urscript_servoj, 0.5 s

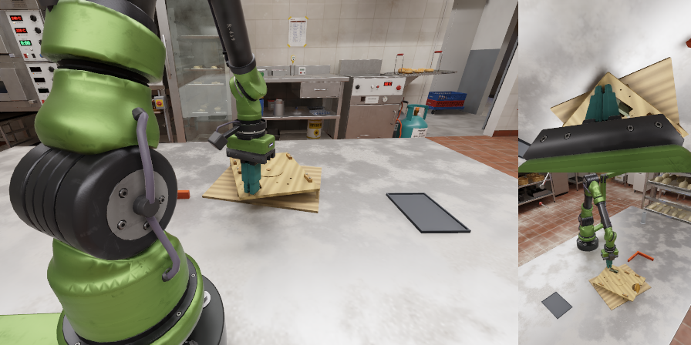R joints 27 19 7 125 -15 43 3, 310 -118 51, 0 0 -100, 53 85 0, 5. Camera -174 -122 314, 90 -2 -43, -3 -100 -1
servoj([0.4627, 0.3279, 0.1141, 2.1774, -0.2622, 0.7463, 0.0578])
rq_move(242)

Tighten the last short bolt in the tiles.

servoj([0.3960, 0.3368, 0.0463, 2.1703, -0.2178, 0.7406, 0.3423])
rq_move(243)
